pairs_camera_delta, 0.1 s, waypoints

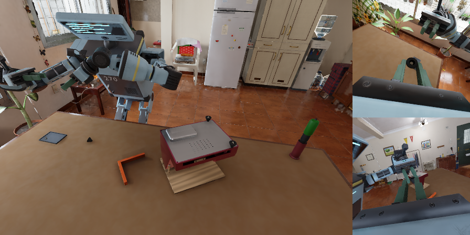R -588 -177 736, 98 5 -21, -20 54 -82, 18. L -474 -139 738, -84 51 21, -12 -55 83, 28. Base. Camera 649, 3 -83 -55

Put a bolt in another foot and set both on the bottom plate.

R: position x=-25 y=-5 z=+2 rotation rx=-0.1 ry=-0.2 rz=-0.1 | L: position x=+0 y=-1 z=+0 rotation rx=+0.2 ry=+0.0 rz=+0.1 grip=-27 | base forward=+0 left=+0 turn_left=+0.0
